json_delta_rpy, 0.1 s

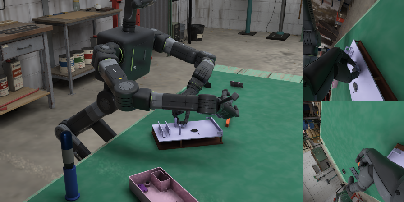R 632 -129 169, -15 97 18, 45 23 -86, 30, tips 15 16 107, 16 78 107, 6 44 74, -10 40 66, -21 39 60. L 443 -205 61, 31 -41 -86, 77 64 -2, 7, tips 15 -32 125, 15 -62 125, 7 -45 63, -10 -43 56, -22 -42 51. Base. Camera 1040 -1515 719, -46 81 -37, 87 49 -1

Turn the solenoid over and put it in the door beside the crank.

{"left": {"position": {"x": -0.2, "y": -0.5, "z": -1.0}, "grip": 0.00}}
